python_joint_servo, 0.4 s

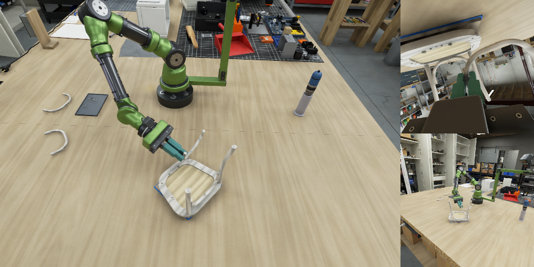R joints 64 49 51 124 56 39 31, 413 63 92, 44 81 -39, -84 52 14, 9. Camera 835 110 656, -68 1 -73, -2 100 3
arm.servo_j([1.109, 0.856, 0.892, 2.170, 0.972, 0.684, 0.544])
arm.gripper.move(0.009)

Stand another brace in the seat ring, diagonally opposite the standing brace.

arm.servo_j([1.077, 0.911, 0.650, 2.027, 1.056, 1.057, 0.314])
arm.gripper.move(0.000)
